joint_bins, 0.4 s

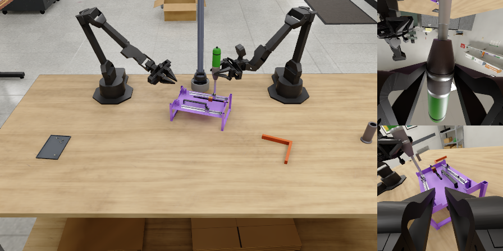R joints 84 -17 153 -133 35 -18, 182 -131 151, 51 80 -32, 77 -59 -24, 15. L joints 69 -5 142 1 -51 0, 222 58 228, 37 -93 7, 93 37 -1, 36. Camera 1519 -42 956, -78 -1 -63, -1 100 -1

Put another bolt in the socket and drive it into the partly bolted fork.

128 128 128 128 128 128 59 128 130 128 131 127 128 101
